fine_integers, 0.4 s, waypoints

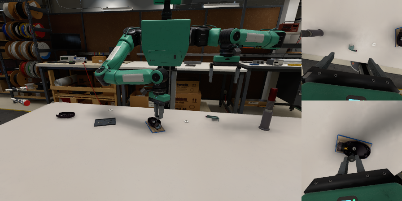R 524 14 821, 0 0 -100, -62 -79 0, 23. L 432 331 1001, 0 0 -100, 0 -100 0, 110. Base. Camera 1291 103 1170, -93 -16 -33, -17 99 0
52413,1420,82122,29687,-10233,-5,2316,43168,33076,100104,31412,22,46,11000,0,0,0

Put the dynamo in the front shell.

52107,842,81640,29709,-10242,108,0,43165,33066,100110,31420,25,49,11000,-10,6,3
